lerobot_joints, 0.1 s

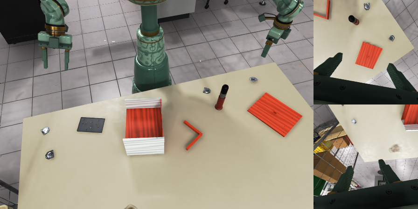R joints 40 50 -39 86 62 -90 49, 550 -440 566, 46 -25 -85, 6 96 -26, 62. L joints 50 37 -35 40 81 -100 60, 510 492 465, 0 0 -100, -63 77 0, 110. Torso joints 753. Base. Camera 1259 -163 1219, -57 9 -82, 18 98 -2
{"right_j1.pos": 40.3, "right_j2.pos": 50.0, "right_j3.pos": -38.9, "right_j4.pos": 86.4, "right_j5.pos": 62.2, "right_j6.pos": -90.3, "right_j7.pos": 49.1, "right_grip.pos": 57, "left_j1.pos": 50.3, "left_j2.pos": 37.4, "left_j3.pos": -34.9, "left_j4.pos": 40.1, "left_j5.pos": 80.6, "left_j6.pos": -99.8, "left_j7.pos": 60.1, "left_grip.pos": 100, "t1.pos": 752.9, "forward.pos": 0.0, "left.pos": 0.0, "turn_left.pos": 0.0}

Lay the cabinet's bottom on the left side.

{"right_j1.pos": 40.2, "right_j2.pos": 50.2, "right_j3.pos": -38.7, "right_j4.pos": 85.8, "right_j5.pos": 62.3, "right_j6.pos": -89.5, "right_j7.pos": 48.3, "right_grip.pos": 57, "left_j1.pos": 49.9, "left_j2.pos": 37.6, "left_j3.pos": -34.9, "left_j4.pos": 41.6, "left_j5.pos": 80.8, "left_j6.pos": -100.4, "left_j7.pos": 61.4, "left_grip.pos": 100, "t1.pos": 752.9, "forward.pos": 0.6, "left.pos": 14.3, "turn_left.pos": -0.5}
